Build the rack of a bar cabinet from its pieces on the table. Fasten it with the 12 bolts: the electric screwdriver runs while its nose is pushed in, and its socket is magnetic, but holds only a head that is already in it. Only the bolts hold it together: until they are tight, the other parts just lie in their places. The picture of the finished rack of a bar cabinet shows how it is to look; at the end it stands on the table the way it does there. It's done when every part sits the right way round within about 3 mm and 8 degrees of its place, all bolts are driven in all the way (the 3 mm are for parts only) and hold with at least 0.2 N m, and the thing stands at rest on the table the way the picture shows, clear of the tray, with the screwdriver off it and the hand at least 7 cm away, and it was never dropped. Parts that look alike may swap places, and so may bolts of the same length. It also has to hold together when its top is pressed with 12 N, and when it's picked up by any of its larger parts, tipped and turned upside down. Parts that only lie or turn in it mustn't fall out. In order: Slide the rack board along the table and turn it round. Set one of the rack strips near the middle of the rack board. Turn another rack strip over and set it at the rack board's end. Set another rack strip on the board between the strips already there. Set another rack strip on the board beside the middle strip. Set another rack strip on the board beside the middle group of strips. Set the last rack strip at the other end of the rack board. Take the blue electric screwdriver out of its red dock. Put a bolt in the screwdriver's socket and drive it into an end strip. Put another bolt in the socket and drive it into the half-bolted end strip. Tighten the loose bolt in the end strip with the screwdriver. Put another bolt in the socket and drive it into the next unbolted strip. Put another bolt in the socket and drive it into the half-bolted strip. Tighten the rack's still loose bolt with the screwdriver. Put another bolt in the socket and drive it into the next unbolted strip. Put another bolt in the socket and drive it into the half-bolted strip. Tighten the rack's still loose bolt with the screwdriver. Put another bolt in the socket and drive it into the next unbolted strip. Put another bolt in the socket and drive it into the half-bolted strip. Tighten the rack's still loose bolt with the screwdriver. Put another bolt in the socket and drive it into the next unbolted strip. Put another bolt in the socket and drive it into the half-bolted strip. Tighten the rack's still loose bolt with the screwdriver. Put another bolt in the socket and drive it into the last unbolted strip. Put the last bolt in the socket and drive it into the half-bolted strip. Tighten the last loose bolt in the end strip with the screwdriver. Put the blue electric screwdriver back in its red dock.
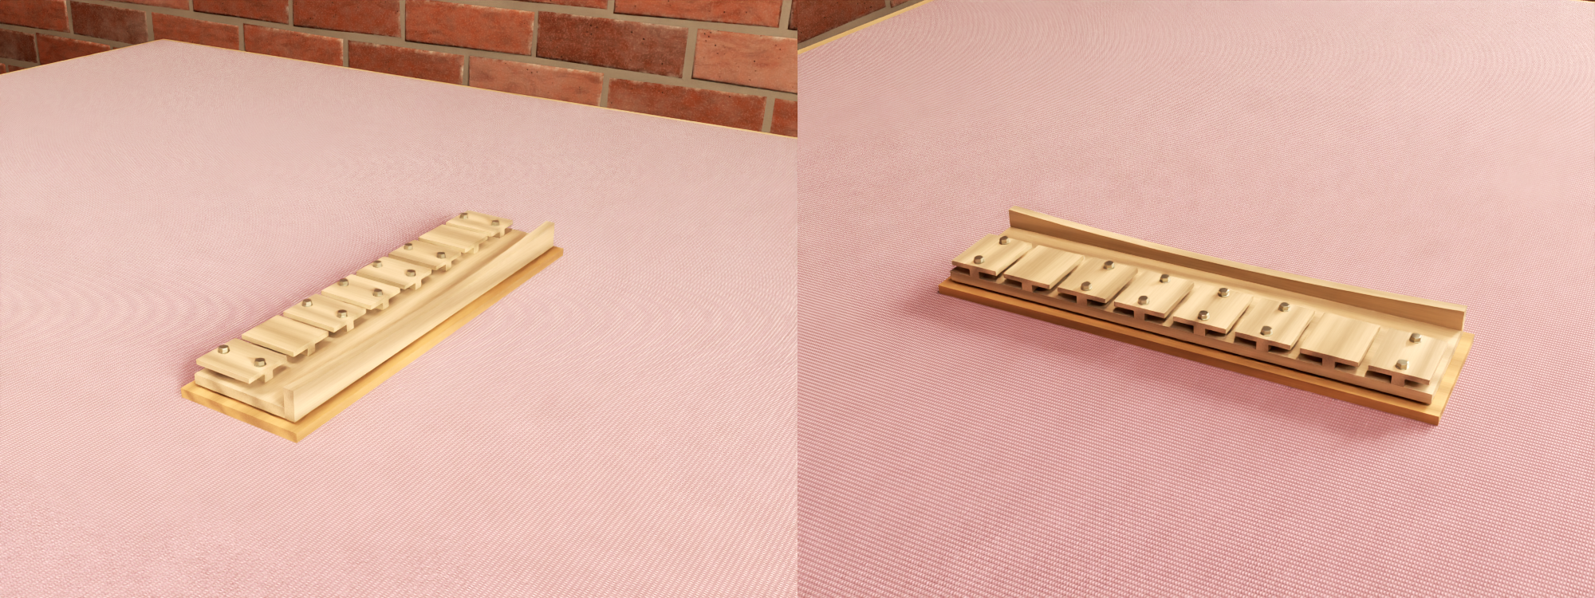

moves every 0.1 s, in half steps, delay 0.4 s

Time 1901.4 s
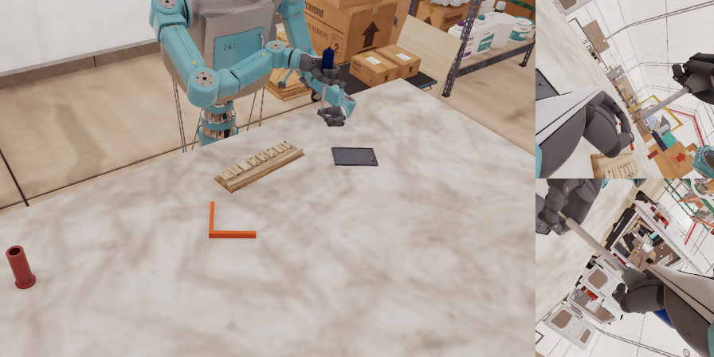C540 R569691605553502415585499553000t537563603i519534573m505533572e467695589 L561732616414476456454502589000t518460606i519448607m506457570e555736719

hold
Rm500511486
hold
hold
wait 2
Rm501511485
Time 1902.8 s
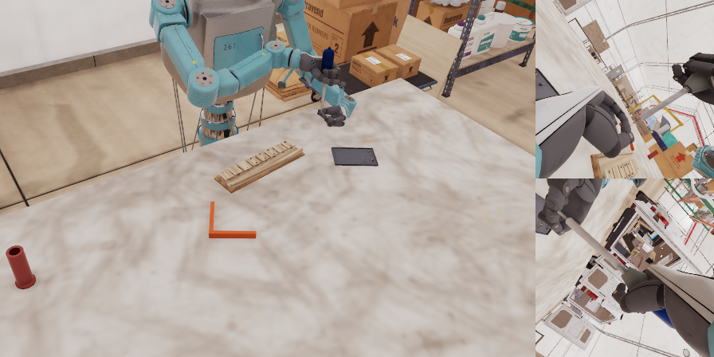C540 R569691605553502415585499553000t537563603i519534573m506533572e467695589 L561732616414476456454502589000t518460606i519448607m506457570e555736719

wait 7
Rm499511485
hold
hold
hold
Rm500511485
hold
hold
hold
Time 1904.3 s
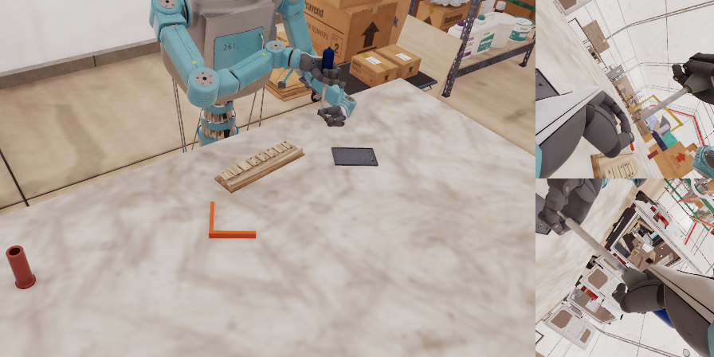C540 R569691605553502415585499553000t537563603i519534573m505533572e467695589 L561732616414476456454502589000t518460606i519448607m506457570e555736719

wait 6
Rm501511485
hold
hold
hold
hold
Rm500511485
hold
hold
R498498499 L501500503t501496498i501504498
R497498498 L504502505t501491495i502509495m500500499
R490496492e493492492 L509504509t502486491i503513491m500500497e510496506
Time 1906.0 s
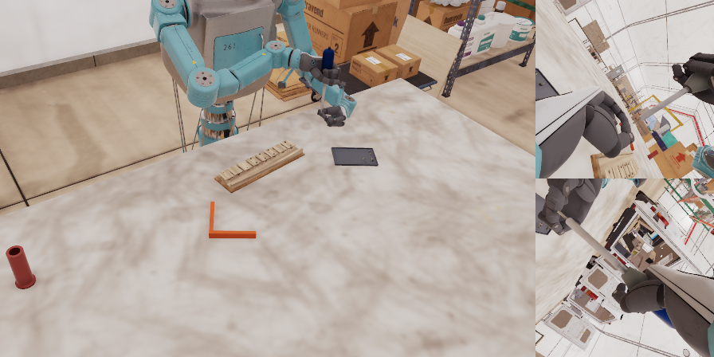C540 R569691605553502415585499553000t537563603i519534573m506533572e467695589 L561732616414476456454502589000t518460606i519448607m506457570e555736719

R482496488500502500500 L514508512501502498500t502485491i503513491
R468498480500504500500 L521508512504500493500t502487491i503511492
R454504472502506501500 L527508508506500485500t501494496i501504497m500500502
R440508464502510501500m499511485e448504478 L530504503512500475500t500502499i499495500
R427514459502512501500 L532502495518498464500t500505501i499492501m500500507
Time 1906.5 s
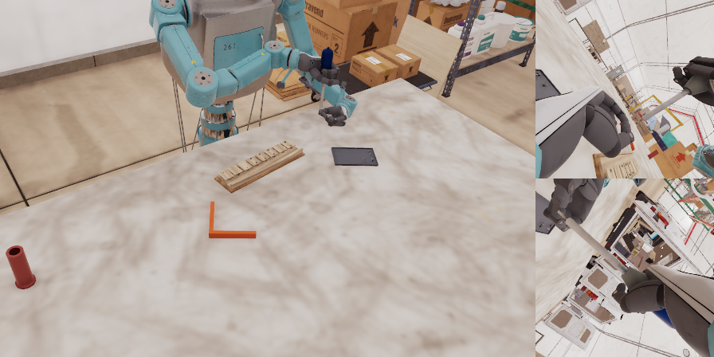C540 R567691604553502415585499553000t537563603i519534573m506533572e466694588 L562733617414476456454502589000t518459606i519450607m506456568e556736720

R419518457502514501500 L533500486521496454500t500505501
R414518457502514501500e422506484 L533498482522494448500
R414518457502514501500 L533496482522492448500
R416518458500514500500 L532498483520488447500
R417520456500516500500e420502497 L530500482518486446500
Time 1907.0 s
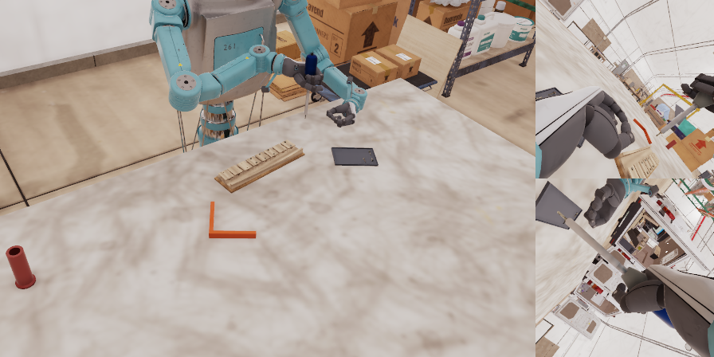C540 R552693595546502411589499546000t537563603i519534573m505533572e454696583 L570736618411500454454502589000t518462606i519444607m506457572e565732723

R415522455502516501500m500511485 L528500483517486445500
R419522457502514501500 L527502481516484447500
R423526462502512501500e420492508 L527506481516482447500
R430530466500510500500 L528512479517480448500
R437534470500508500500m501511484 L530520478520478452500
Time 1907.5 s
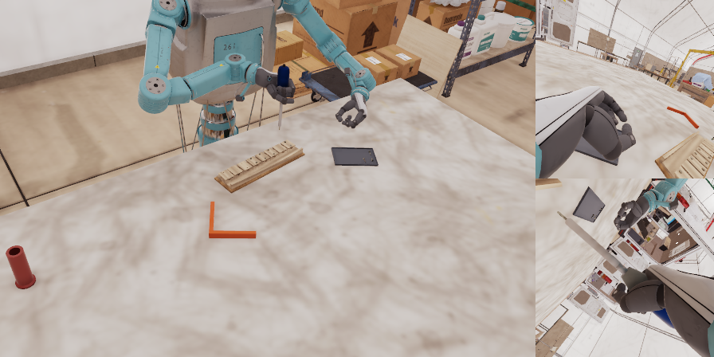C540 R529698583535502406594499535000t537563603i519534573m505533572e432697580 L579737613428550451448509585000t518464607i518442608m506457574e580721726

R447538473 L531524476526476457500
R452540476 L533526477531472465500
R458538477e454486513 L533526477535466474500
R465534481m500511485 L530526478537462482500
R475528484 L528524479539458487500
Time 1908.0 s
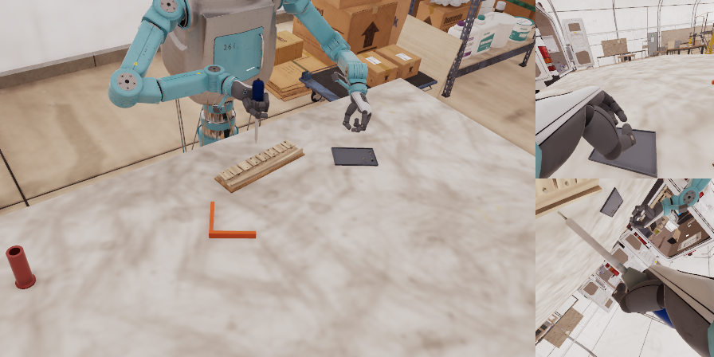C540 R510707574527502404596499527000t537563603i519534573m506533572e410696583 L588742607467582454441520578000t518464607i518442608m506457574e583719722

R483524490 L526522482538456494500
R490518494 L523520483534454496500
R494514499 L522518485529456498500
R497508501 L514516487524464497500
R497504501 L509512491519472499500
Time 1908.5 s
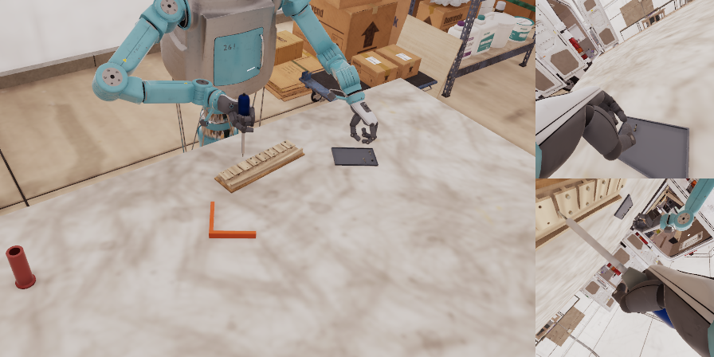C540 R501716568526502404596499526000t537563603i519534573m506533572e399693586 L597749602495597478421509561000t518464607i518442608m506457574e578722702

L505506496512482500500
R500500500 L503502499
L501500498501498498500
hold
R500498500 L500500500500500500500
